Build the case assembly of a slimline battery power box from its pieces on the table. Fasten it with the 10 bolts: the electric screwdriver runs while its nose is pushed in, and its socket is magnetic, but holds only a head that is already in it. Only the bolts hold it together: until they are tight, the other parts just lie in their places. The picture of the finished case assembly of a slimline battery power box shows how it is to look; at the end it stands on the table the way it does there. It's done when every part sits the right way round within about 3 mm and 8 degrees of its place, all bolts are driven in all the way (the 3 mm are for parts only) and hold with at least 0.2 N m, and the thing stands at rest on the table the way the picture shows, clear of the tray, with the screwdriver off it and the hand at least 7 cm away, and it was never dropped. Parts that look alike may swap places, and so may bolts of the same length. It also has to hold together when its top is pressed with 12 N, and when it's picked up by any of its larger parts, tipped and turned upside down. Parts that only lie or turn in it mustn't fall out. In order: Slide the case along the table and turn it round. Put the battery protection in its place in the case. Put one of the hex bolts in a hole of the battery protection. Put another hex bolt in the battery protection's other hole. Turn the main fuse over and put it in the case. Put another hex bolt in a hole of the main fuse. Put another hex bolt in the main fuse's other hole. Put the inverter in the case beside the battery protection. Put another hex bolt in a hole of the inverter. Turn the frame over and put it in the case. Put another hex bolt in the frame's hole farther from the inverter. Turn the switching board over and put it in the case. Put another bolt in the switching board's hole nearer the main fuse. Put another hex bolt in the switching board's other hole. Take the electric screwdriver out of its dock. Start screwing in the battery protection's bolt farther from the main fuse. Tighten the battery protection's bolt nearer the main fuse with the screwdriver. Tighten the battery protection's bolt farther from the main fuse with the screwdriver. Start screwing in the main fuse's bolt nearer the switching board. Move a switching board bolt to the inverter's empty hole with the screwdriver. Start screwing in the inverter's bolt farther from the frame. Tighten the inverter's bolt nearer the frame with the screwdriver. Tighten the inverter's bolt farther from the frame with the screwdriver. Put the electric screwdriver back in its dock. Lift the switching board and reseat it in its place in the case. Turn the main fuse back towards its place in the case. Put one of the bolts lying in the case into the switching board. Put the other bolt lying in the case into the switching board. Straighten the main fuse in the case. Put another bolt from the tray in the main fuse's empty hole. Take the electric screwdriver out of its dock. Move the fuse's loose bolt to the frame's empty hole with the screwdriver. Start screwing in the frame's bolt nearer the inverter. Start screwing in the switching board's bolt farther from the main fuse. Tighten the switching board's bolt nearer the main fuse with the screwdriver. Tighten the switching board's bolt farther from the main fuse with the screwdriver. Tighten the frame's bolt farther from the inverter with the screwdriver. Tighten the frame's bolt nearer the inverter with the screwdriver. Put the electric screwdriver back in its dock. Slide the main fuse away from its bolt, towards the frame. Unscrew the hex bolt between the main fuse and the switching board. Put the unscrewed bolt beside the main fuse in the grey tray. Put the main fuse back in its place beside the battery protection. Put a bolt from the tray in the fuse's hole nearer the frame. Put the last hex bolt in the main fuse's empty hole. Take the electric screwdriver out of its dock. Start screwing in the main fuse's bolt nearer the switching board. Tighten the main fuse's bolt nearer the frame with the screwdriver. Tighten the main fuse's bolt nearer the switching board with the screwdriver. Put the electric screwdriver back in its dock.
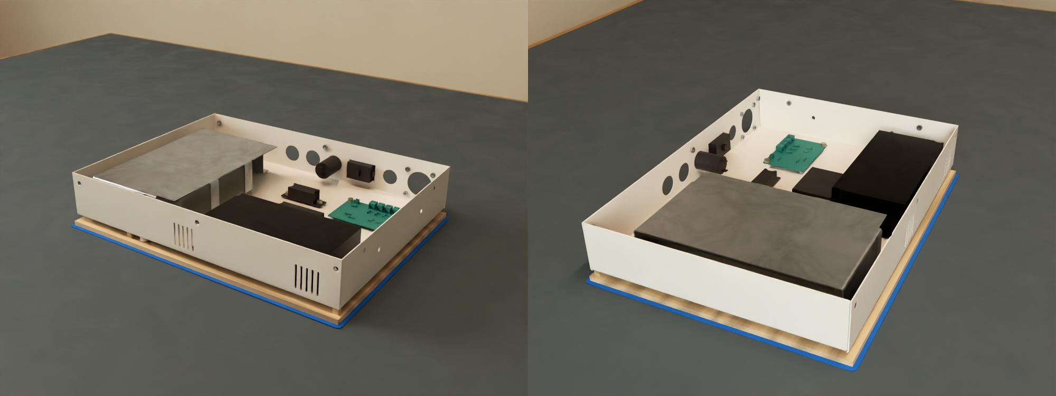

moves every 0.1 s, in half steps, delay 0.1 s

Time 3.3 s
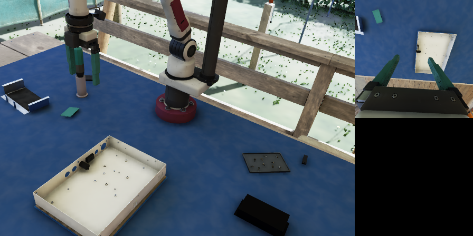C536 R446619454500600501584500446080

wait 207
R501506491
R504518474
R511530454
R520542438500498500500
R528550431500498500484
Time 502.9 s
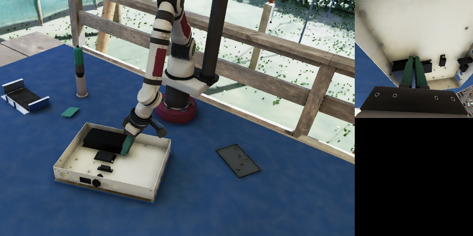C536 R474689455470595505456491411006

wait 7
R500500500
R500498500
hold
R497500500
R499502502
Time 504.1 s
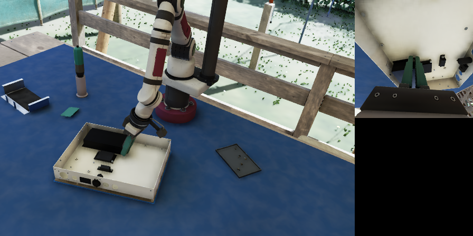C536 R474689455470595505456491411006

R499504502
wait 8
R500502500
R500498500
R503498500
hold
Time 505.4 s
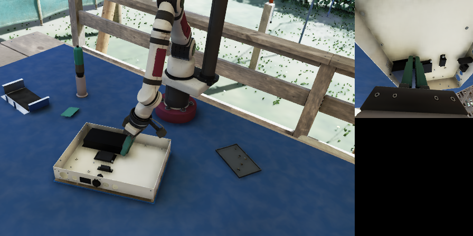C536 R474689455470595505456491411006

R503502500
R501504498
R501504498
hold
hold
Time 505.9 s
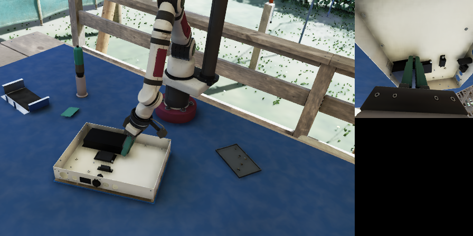C536 R475689455470595505456491411006

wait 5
R500502500
R500498500
hold
R499498502
R499500502
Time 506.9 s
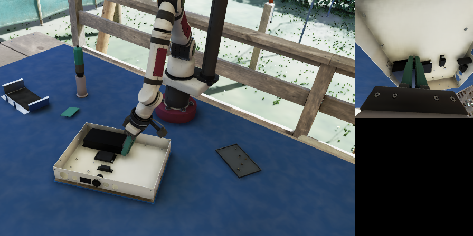C536 R475689455470595505456491411006

R499504502
R500506500
hold
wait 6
R500502500
R502498501
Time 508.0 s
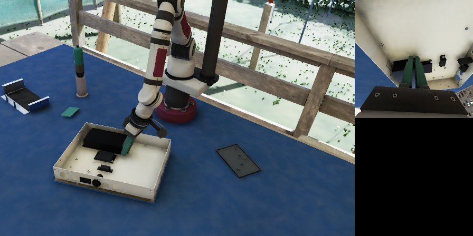C536 R475689455470595505456491411006

R500498500
R500498497
R500500497
R500502497
R500504500
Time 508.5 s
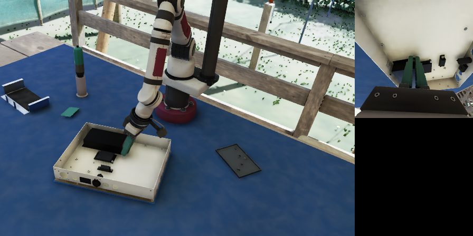C536 R475689455470595505456491411006

hold
hold
R500502500
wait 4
R500500500
R500498500
R499496502
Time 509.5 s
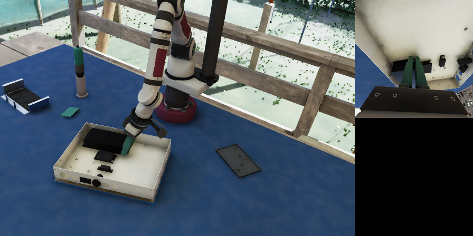C536 R475689454470595505456491411006

R498498503
hold
R499504502
R500506500
hold
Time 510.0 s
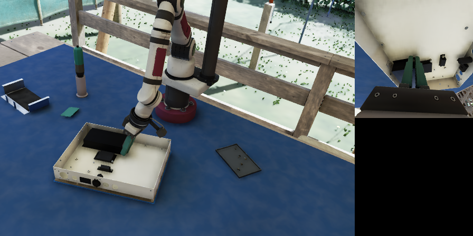C536 R474689455470595505456491411006

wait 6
R500502500
R500498500
hold
R502498501
hold
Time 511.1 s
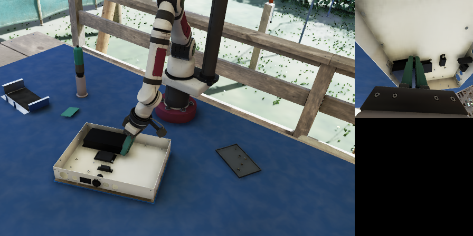C536 R474689455470595505456491411006

R500502500
R500504500
R500504500
hold
hold
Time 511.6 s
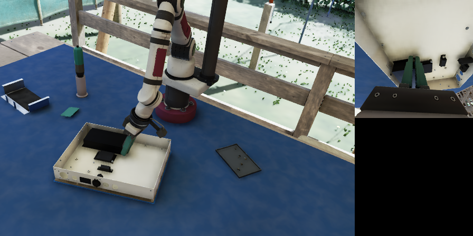C536 R474689455470595505456491411006

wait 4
R500502500
R500500500
R500498500
R498498499
hold
R498502499
R500504500
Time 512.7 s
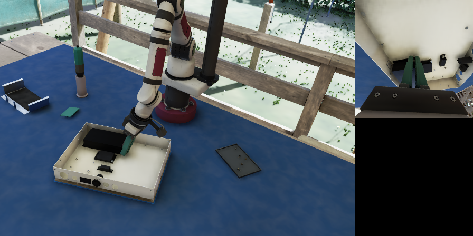C536 R474689455470595505456491411006

hold
hold
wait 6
R500500500
R500498500
hold
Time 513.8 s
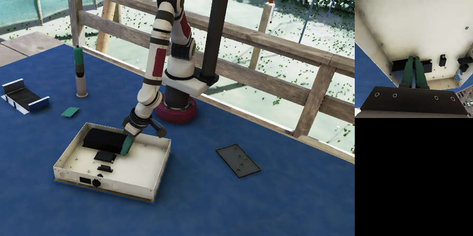C536 R474689455470595505456491411006

R501498498
R501502498
R501504498
hold
R500502500
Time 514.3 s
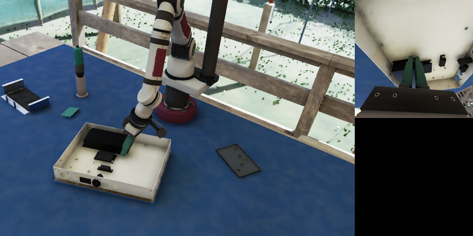C536 R474689455470595505456491411006

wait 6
R500500500
R500498500
R499498502
R498498503
R499502502
R499506502
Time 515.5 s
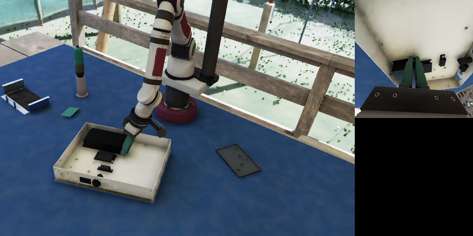C536 R474688455470595505456491411006

R500504500
hold
hold
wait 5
R500496500
R500486500
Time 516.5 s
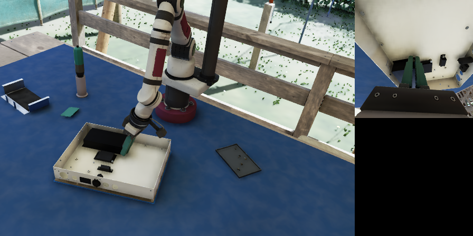C536 R474689455470595505456491411006

R500478500
R500476500
R500476500
R500476500
R500476500
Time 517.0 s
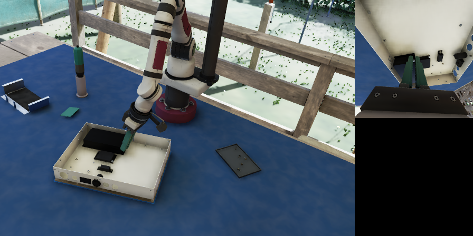C536 R474683455470595505456491411006

R500478500
R500484500500500500500
hold
hold
hold
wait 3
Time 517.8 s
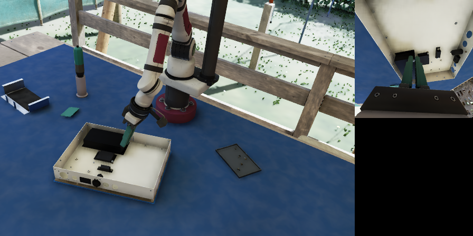C536 R474679455470595505456491411006

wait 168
R500504500
R500516500
R501526498
R501532498
R500532500
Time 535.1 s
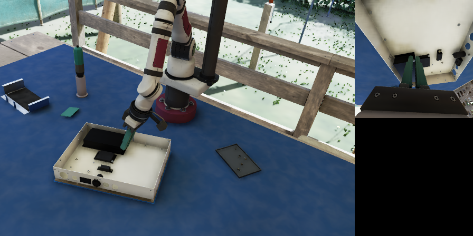C536 R474683455470595505456491411006

R499526502
R498518503
hold
hold
R498500499
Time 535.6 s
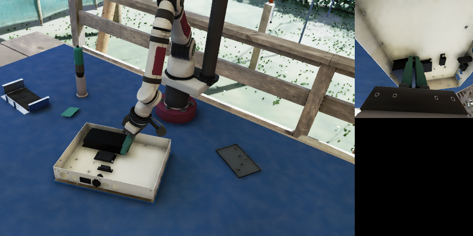C536 R474688455471595505456491411006

hold
hold
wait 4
R498504499
hold
R500504500
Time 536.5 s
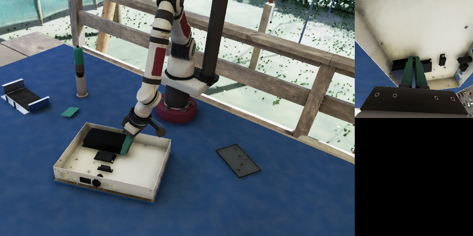C536 R474689455471595505456491411006

R500504500
R499506502
hold
R500498500
hold
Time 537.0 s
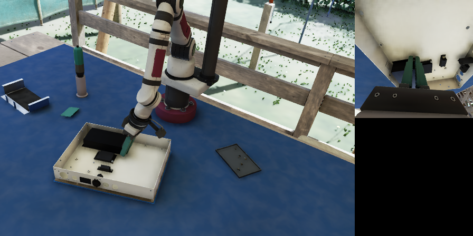C536 R474689455471595505456491411006

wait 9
R500498500
hold
hold
R499502502
R500504503
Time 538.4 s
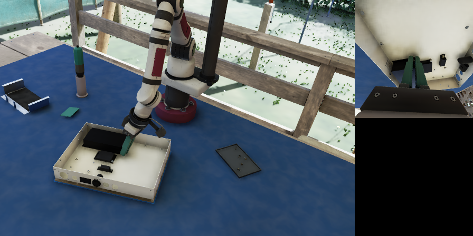C536 R474689455470595505456491411006

hold
hold
hold
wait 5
R499502502
R499498502
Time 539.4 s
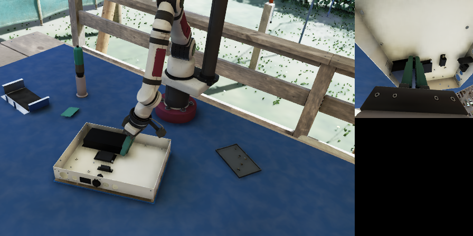C536 R474689455470595505456490411006

hold
hold
R500502500
R500504500
R500504500
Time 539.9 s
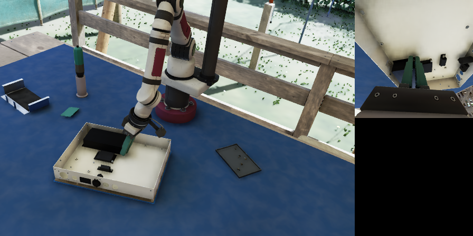C536 R474689455470595505456491411006

hold
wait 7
R500500500
R498500499
R500500497
R500502497
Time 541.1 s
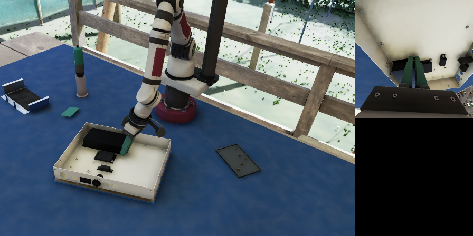C536 R474689455471595505456491411006

R500504497
hold
hold
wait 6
R500502500
R500504500
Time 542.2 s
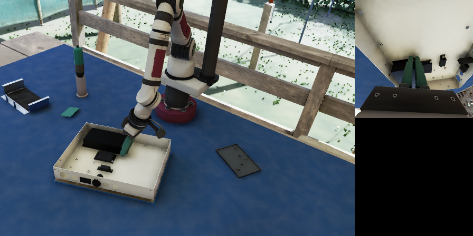C536 R474689455470595505456491411006

R500506500
R500506500
hold
hold
hold
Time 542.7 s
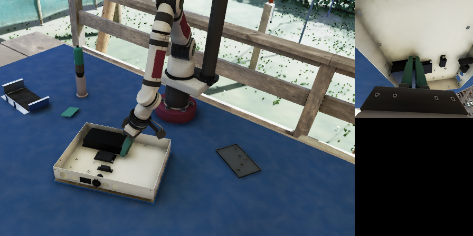C536 R474690455470595505456491411006

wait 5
R498506499
hold
R496506499
hold
hold
hold
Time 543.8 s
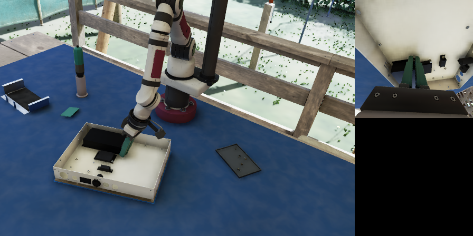C536 R473690454470595505456491411006

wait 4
R499506502
hold
R499506504
hold
hold
hold
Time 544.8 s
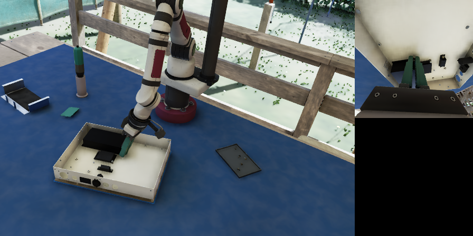C536 R473690454470595504456490411006

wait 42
R499504504
R499502504
R500500503
R499500502
R500500500
R498504499
